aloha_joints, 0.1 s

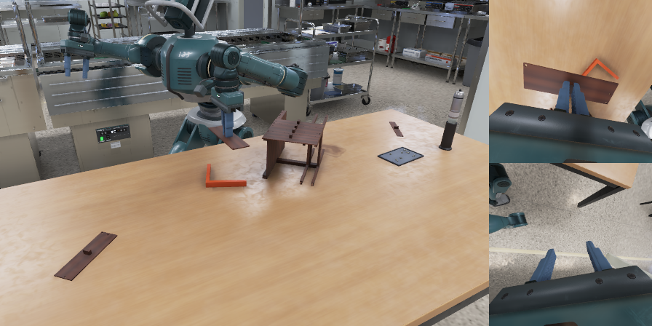R joints 96 68 -60 122 -79 104 -33, 385 -268 273, 29 10 -95, 96 -2 29, 59. L joints 102 82 -80 94 -87 113 -13, 382 496 223, 0 1 -100, -42 -91 -1, 7. Torso joints 283. Base. Camera 1127 1142 621, -70 -55 -45, -62 79 0
[1.788, 1.440, -1.388, 1.641, -1.520, 1.968, -0.230, 0.06, 1.675, 1.178, -1.044, 2.135, -1.387, 1.816, -0.579, 0.53, 0.283, 0.000, 0.000, 0.000]

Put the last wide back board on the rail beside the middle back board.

[1.799, 1.393, -1.357, 1.698, -1.477, 2.000, -0.359, 0.00, 1.675, 1.179, -1.044, 2.135, -1.387, 1.817, -0.580, 0.53, 0.283, 0.000, 0.000, 0.000]
